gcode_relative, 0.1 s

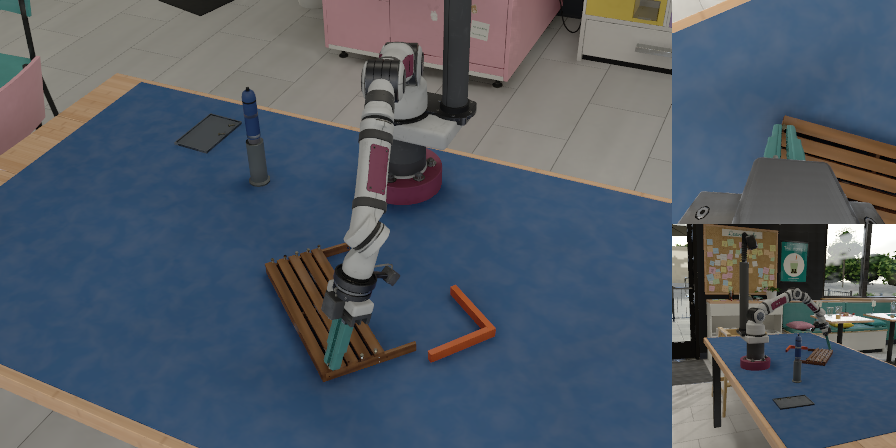R 566 128 41, 28 -16 -95, -50 -87 0, 6. Camera 1446 665 1130, -68 -40 -61, -46 88 -6

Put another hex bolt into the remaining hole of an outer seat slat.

G91 G1 X0.0 Y0.0 Z0.0 A0.0 B0.0 C0.0 S0.0
